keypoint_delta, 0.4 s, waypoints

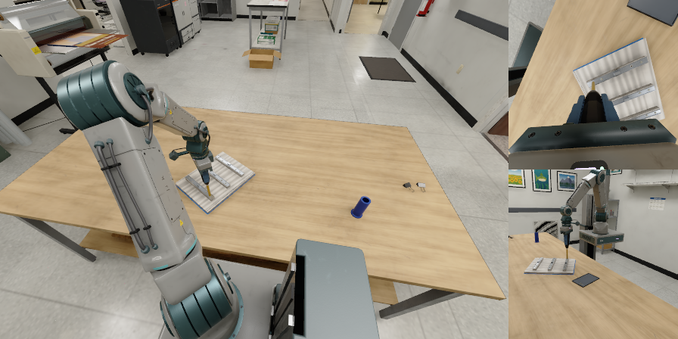R -201 624 547, -2 100 -2, -48 0 87, 29. Base. Head -80 47. Camera 785, 0 73 69, 100 0 0

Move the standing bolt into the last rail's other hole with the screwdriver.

R500499500486500526514500474 B500500500
